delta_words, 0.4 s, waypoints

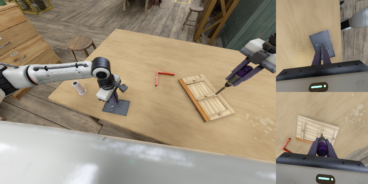R 451 363 303, -1 100 0, 38 0 -93, 29. L -126 505 261, 1 100 0, -36 0 -93, 8. Base. Camera 552, 0 84 55, 100 0 0

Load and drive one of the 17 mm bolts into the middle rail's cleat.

R down 5 tipaway 0 close 29 L left 3 down 5 tipleft 1 open 1 B500500500
